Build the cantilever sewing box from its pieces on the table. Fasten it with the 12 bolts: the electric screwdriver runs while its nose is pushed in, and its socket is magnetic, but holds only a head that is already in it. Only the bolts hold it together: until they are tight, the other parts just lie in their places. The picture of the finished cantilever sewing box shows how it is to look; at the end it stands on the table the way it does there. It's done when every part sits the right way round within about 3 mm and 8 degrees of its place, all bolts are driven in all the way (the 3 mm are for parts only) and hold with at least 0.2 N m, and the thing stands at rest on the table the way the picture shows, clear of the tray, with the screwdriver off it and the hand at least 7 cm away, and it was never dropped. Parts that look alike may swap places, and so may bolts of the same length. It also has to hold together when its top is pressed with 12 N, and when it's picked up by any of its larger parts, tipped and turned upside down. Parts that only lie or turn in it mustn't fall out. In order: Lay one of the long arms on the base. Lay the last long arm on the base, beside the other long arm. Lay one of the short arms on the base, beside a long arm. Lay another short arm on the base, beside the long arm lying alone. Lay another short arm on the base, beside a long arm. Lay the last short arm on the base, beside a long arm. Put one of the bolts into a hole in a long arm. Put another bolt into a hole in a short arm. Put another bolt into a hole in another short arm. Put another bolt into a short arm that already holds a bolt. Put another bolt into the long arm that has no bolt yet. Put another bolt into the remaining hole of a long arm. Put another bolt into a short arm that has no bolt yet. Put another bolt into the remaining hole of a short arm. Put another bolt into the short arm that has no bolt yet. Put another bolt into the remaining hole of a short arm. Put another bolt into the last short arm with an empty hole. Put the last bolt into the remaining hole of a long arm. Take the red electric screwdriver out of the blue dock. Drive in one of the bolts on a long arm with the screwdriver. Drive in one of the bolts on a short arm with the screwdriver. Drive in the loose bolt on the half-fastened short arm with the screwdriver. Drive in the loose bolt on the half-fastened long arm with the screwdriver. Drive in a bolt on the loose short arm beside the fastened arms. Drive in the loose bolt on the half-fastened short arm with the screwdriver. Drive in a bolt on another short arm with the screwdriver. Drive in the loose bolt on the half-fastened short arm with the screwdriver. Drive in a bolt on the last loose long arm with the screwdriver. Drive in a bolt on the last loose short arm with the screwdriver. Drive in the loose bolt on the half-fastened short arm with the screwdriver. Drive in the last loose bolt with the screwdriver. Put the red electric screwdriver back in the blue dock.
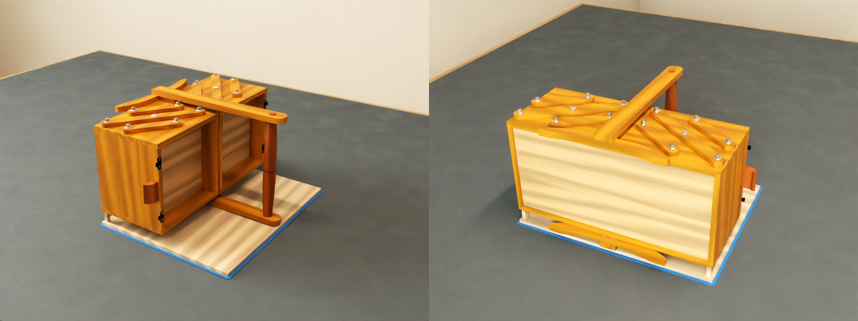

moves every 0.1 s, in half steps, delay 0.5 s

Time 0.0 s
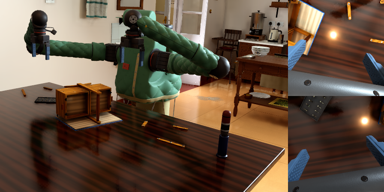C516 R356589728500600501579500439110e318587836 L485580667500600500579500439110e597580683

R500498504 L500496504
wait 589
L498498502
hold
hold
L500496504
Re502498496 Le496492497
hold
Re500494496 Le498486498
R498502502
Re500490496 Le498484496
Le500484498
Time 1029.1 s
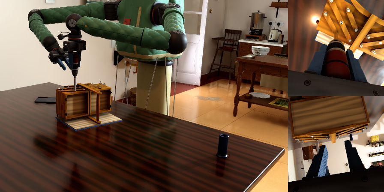C516 R395603728560556443569500573033e311541872 L414589675500600500561500579035e540549673

hold
hold
hold
hold
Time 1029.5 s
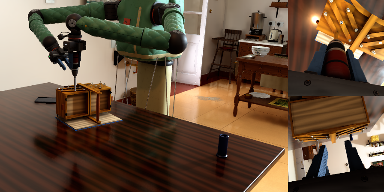C516 R395603728560556443569500573033e311541872 L414589675500600500561500579035e540549673

hold
hold
hold
hold
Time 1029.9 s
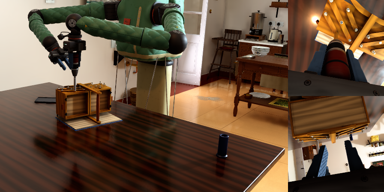C516 R395603728560556443569500573033e311541872 L414589675500600500561500579035e540549673

hold
hold
hold
hold
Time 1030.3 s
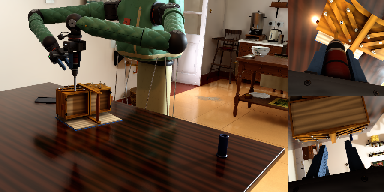C516 R395603728560556443569500573033e311541872 L414589675500600500561500579035e540549673

hold
hold
hold
hold
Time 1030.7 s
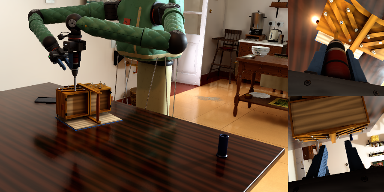C516 R395603728560556443569500573033e311541872 L414589675500600500561500579035e540549673

hold
hold
hold
hold
hold
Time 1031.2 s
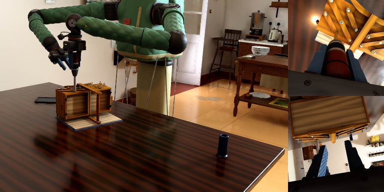C516 R395603728560556443569500573033e311541872 L414589675500600500561500579035e540549673

hold
hold
hold
hold
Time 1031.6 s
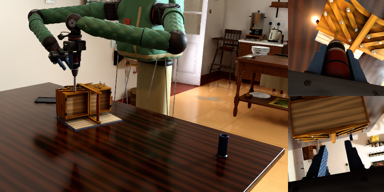C516 R395603728560556443569500573033e311541872 L414589675500600500561500579035e540549673

hold
hold
hold
hold
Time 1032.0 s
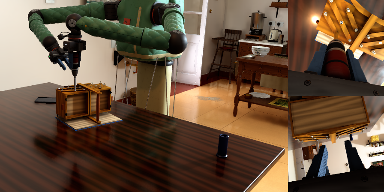C516 R395603728560556443569500573033e311541872 L414589675500600500561500579035e540549673

hold
hold
hold
hold
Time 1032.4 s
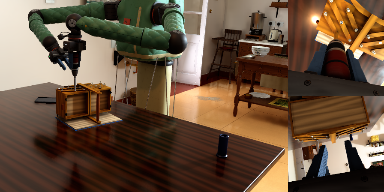C516 R395603728560556443569500573033e311541872 L414589675500600500561500579035e540549673

hold
hold
hold
hold
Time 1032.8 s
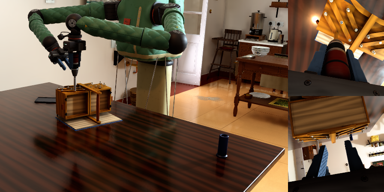C516 R395603728560556443569500573033e311541872 L414589675500600500561500579035e540549673

hold
hold
hold
hold
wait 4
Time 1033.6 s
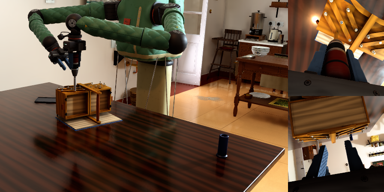C516 R395603728560556443569500573033e311541872 L414589675500600500561500579035e540549673

hold
hold
hold
hold
hold
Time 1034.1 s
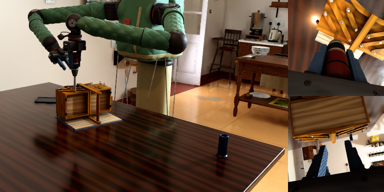C516 R395603728560556443569500573033e311541872 L414589675500600500561500579035e540549673

hold
hold
hold
hold
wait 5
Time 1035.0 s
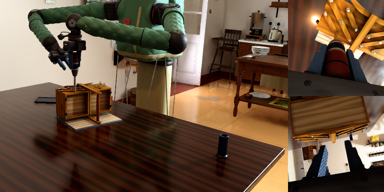C516 R395603728560556443569500573033e311541872 L414589675500600500561500579035e540549673

hold
hold
hold
hold
hold
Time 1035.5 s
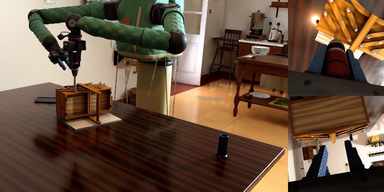C516 R395603728560556443569500573033e311541872 L414589675500600500561500579035e540549673

hold
hold
hold
hold
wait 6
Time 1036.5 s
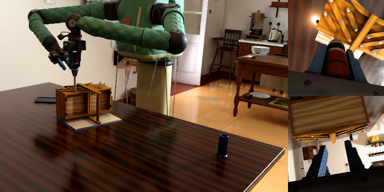C516 R395603728560556443569500573033e311541872 L414589675500600500561500579035e540549673

hold
hold
hold
hold
